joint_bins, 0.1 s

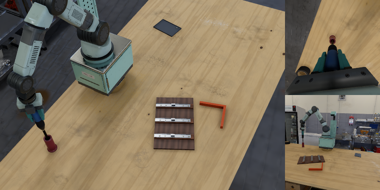R joints 86 27 -4 109 3 43 -43, 2 -483 254, 1 -1 -100, 76 65 0, 35. Camera 917 -1001 1465, -37 53 -77, 86 51 -6

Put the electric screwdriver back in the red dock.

128 133 128 130 129 121 127 1
